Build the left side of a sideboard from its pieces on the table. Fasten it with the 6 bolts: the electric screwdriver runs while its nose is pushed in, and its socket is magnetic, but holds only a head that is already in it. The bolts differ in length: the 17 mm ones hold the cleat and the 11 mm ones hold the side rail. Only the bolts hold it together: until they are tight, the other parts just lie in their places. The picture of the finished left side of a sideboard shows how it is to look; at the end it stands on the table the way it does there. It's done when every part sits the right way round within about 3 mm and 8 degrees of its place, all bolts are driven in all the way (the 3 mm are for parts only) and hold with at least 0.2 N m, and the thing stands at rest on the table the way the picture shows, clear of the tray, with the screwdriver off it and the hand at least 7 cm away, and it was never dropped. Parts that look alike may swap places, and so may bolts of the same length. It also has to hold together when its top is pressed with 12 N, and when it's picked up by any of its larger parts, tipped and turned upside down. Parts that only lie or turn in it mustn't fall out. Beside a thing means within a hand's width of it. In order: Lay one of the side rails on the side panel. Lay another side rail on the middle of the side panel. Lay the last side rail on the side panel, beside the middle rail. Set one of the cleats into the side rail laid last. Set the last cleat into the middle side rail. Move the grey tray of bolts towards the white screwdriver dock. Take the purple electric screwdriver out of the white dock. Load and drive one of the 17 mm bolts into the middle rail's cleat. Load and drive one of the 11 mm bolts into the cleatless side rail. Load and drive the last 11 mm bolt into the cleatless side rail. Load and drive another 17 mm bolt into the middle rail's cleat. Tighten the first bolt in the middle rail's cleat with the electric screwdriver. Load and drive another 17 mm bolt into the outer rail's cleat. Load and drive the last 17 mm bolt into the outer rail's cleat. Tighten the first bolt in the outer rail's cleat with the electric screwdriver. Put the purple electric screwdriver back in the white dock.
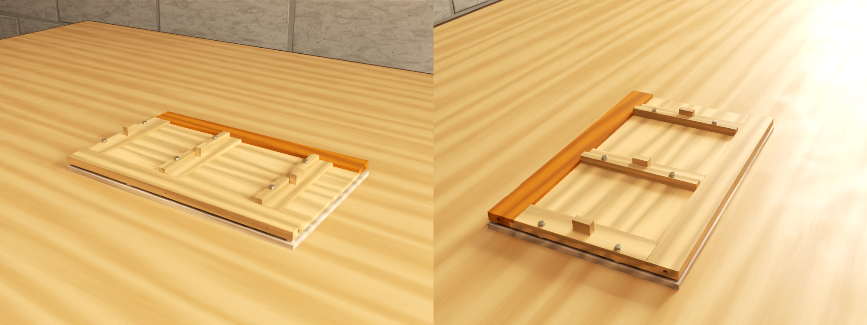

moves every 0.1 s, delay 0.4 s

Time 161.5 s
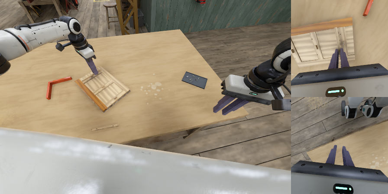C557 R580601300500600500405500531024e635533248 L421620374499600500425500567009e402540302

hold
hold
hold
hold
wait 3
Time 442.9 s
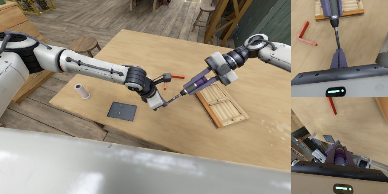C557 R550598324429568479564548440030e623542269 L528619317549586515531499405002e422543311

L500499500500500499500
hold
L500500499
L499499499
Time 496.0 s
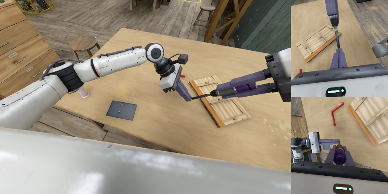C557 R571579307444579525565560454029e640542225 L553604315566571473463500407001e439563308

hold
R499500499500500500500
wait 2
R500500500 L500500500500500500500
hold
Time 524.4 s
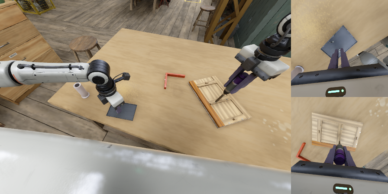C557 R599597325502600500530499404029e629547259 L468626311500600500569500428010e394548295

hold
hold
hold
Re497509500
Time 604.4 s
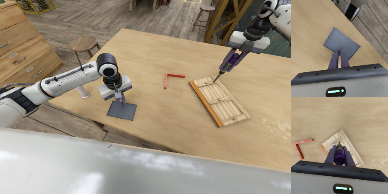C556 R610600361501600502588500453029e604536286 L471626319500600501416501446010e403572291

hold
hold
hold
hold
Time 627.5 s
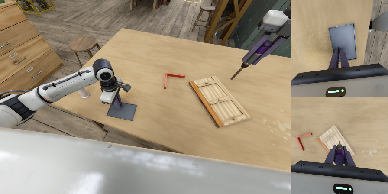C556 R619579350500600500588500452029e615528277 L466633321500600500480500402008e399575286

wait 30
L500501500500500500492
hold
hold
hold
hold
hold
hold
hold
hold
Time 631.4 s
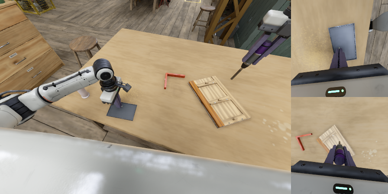C557 R619579350500600500588500452029e615528277 L466633321500600500480500402001e399575286

R495500499500498502500 L500496500
R489501498500496504500 L500490500500499499500
R480502495501492507500 L506482502500498494500
R473503492502488510500 L513477504499498490500
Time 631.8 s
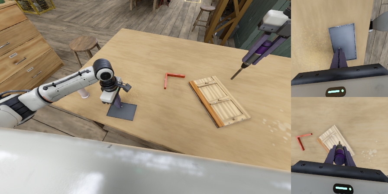C557 R619579350500600500588500452029e615528277 L466633321500600500480500402002e399575286

R467503491503486512500 L524483506499498487500
R464504491503485514500 L535493509499497486500
R464505492504485514500 L540498510499497486500
R464506493505485514500 L541499510499497485500
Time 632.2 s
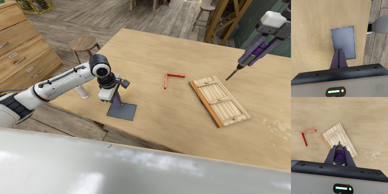C557 R611580348490599501592510463029e618530275 L468626322509600500482501402002e398574286

R464507491506485514500 L541500509499497485500
R464507490507485514500 L540501508499497486500
R465508489508485514500 L539500508499497486500
R465508489508486514500 L539500509498497486500
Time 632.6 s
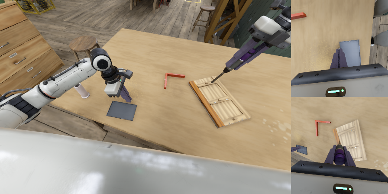C557 R595583344469595502594531486029e622536270 L485624326530595499487503401002e404578288

R464509490509487514500 L539499509498497486500e516509500
R464510492510487513500 L539498510499498486500
R463510492510488513500 L537498510499498486500
R463511492510489513500 L535499510498498487500
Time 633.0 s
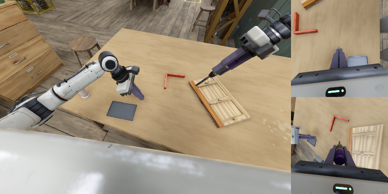C557 R580587339449586503586550512029e626543265 L503624330550587498492502400002e411583288

R468511492509490511500 L529496507498498490500
R474510494508492509500 L522493504499498492500
R481510496506495506500 L515492501500499495500
R488509498503498503500 L511493500500499497500
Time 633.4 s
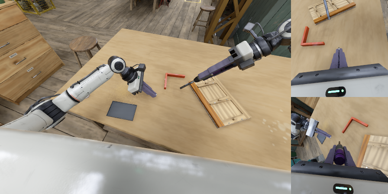C557 R563592336432574505570562535029e627552261 L519623334566575497495501400002e420588288

R494505499 L506496500
hold
R500500500
hold
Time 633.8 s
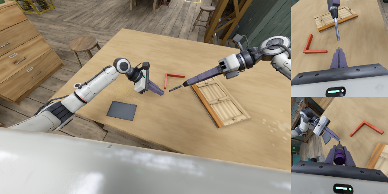C557 R554597334425566505561565546029e626557259 L527620336573569498497500400002e424589288

hold
hold
hold
hold
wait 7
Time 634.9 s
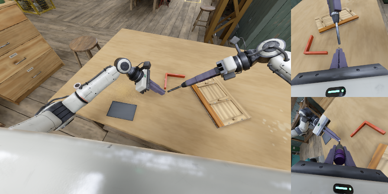C557 R554598334425566505560565546029e626557259 L527620336573569498497500400002e424589288

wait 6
L501499499
L504497497500501500500
L506497496
L505497498
L503498500
L502498500
L502498499
L502499499
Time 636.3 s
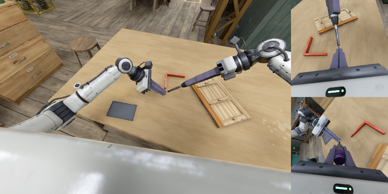C557 R554598334425566505560565546029e626557259 L529619334573569497496500400002e425589289

R500500500 L503500500
L503500500
L503500500500500501500
L502499500500500503500
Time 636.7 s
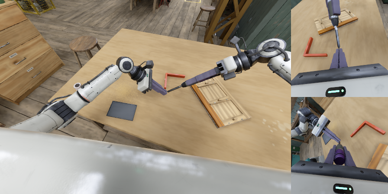C557 R554598334425566505560565546029e626557259 L530619334572569497496500400002e426589289

L501498500501500506500
L500497500501500509500
R499500499498502501500 L500496500501500511500
R499500500491507501500 L500496500500500509500
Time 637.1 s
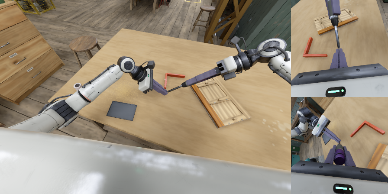C557 R554598334426567505561565546029e626557259 L531619335571571497496500400002e427588290

R498500500484513501500 L500496500500500506500
R497500500480518501500 L500497500
R498500499478520501500
R499500499476521501500 L503499499
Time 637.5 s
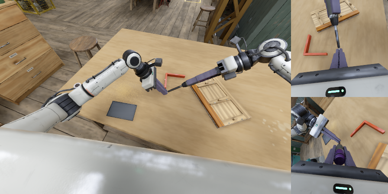C557 R554597334425566505562568539029e626557259 L530618334559581498496500400002e431584295

R498500500476522501500
R498500500476521502500 L502499500
R498500500476521502500
R498500500476521502500 L502499500
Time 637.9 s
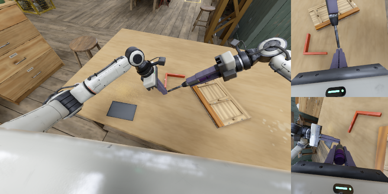C557 R554597333426567505567574496029e626555259 L530618334556583498496500400001e432583296

R498500500477521502500 L502498500
R498500500477521502500
R498500500479519501500
R498500501488511501500
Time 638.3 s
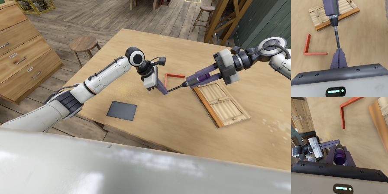C557 R554597333426567504557565450029e627553260 L530618334557582498496500400002e432583296

L502498499
hold
R498500500
hold
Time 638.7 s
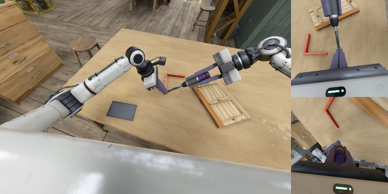C557 R554597334427568504539547421029e627552260 L531618335556583498496500400002e433583296

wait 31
L501498499
L500500500500500499514
L499501500
hold
hold
hold
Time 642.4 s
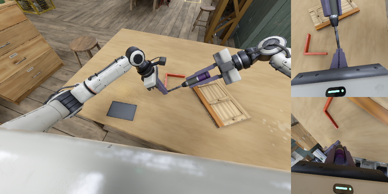C557 R553597334426568504539547421029e627552260 L530618334556583498496500400002e432583296

L499499500
L498498500
L498497500
L497496500
L496496500
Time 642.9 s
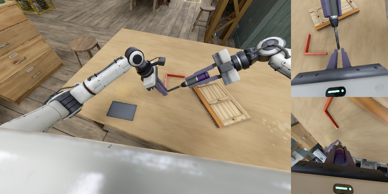C557 R553597334426567504539548421029e627552260 L530618334557582498496500400016e432583296

L497496500
L498497500
hold
hold
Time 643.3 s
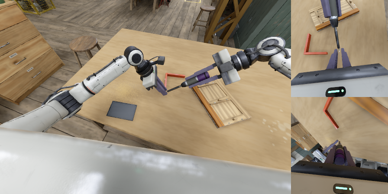C557 R553597334426568504539548421029e627552260 L529616334557582498496500400016e431583296

hold
hold
hold
hold
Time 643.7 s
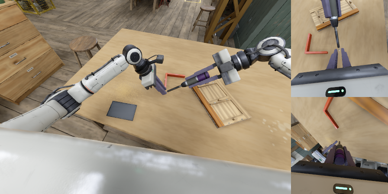C557 R553597334426568504539548421029e627552260 L528616334557582498496500400016e431583296

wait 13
R501497500 L499499500
R505490500 L497496500
R512484503498502497500 L495493500
R520483509494505491500 L493491500
R525486513491508486500 L490489500500500500540e490494503
R528489516491510483500e492475518 L485489501500500500540
R530491517491511481500 L482489501500500500540
R529493518492512481500 L482489501500501500540
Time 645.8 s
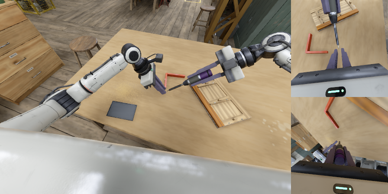C557 R557592335429570504539544419029e627548262 L527614334557582498497500400016e429582296

R528496519493512481500 L483489501500501500540
R529496519494513481500 L485489501500500500519
R528495518495513481500 L486491500
R526497518496513482500 L489491500
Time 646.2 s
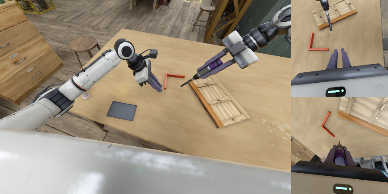C556 R569588342451587503534522409029e622539270 L520609335557582498497500400030e423580296

R523500517497513483500 L492493500
R517505514498511484500 L494496500
R509509510499509487500 L495498500
R503512506499505492500
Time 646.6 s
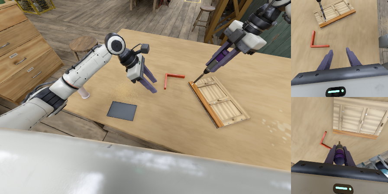C557 R581586351478598501519505402029e613531279 L513605335557582498496501400056e418578296

R500511502500502497500
R499506500
R499501499500500500500
hold
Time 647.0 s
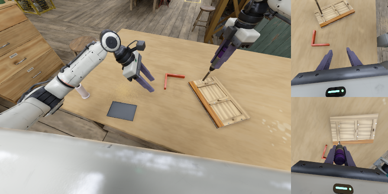C557 R587589356500600500504500400029e606529284 L511603335557582498496500400060e417577296

hold
hold
R500499500
hold
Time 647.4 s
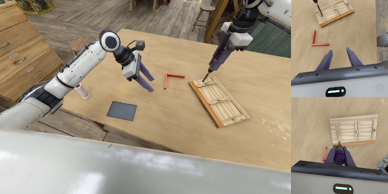C557 R587592356502600500503500400029e606530285 L511603335557582498496500400060e417578296

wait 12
R502501500
R504504500
R506505500
R506504500
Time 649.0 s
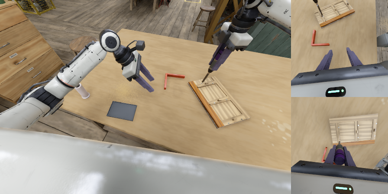C557 R587592356501600500503500400029e606530284 L511603335557582498496500400060e417577296

R504504500
R502504500
R501503499
R501503499
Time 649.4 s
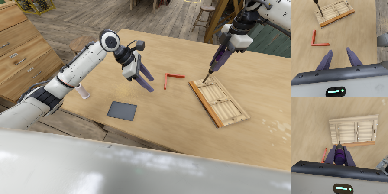C557 R589594357501600500503500400029e607531284 L511603335557582498496500400060e417577296

R500502500
R500501500
R499501500
R500501500
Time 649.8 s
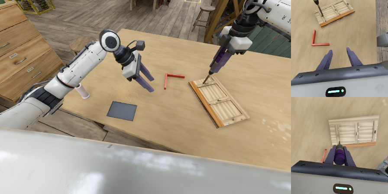C557 R590596356501600500503500400029e607532284 L511603335557582498496500400060e417577296

R500501500
hold
hold
hold
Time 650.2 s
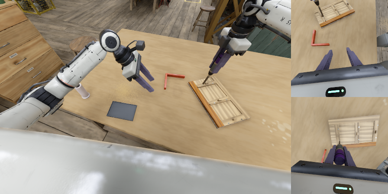C557 R590596357501600500503500400029e607532284 L511603335557582498496500400060e417577296

hold
hold
hold
hold
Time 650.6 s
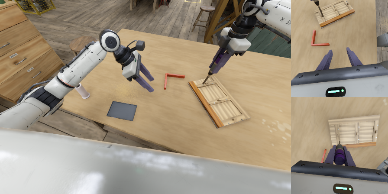C556 R590597357502600500503500400029e607532284 L511603335557582498496500400060e417578296

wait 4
Re500508500
hold
hold
hold
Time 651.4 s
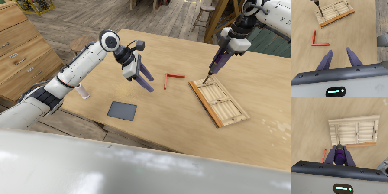C556 R590596357502600500503500400029e607532284 L511603335557582498496500400060e417578296

hold
L500500500
hold
hold
